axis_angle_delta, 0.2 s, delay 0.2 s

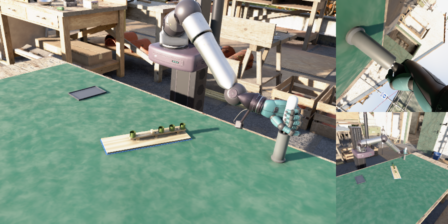R 373 730 145, 53 84 -9, -84 52 -12, 0, tips 35 65 102, 20 39 66, 6 37 66, -9 32 64, -22 31 61. Base. Camera 1290 919 604, -71 -54 -44, -62 78 5

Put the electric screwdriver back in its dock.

position: 0.0 0.1 -0.6; rotation: -0.77 0.64 0.00 0.3; thumb: 0.0 0.1 -0.1; index: 0.1 0.8 -0.9; middle: -0.1 1.0 -0.8; ring: -0.1 1.0 -0.8; little: 0.1 0.8 -1.3
base: 0.0 0.0 0.0
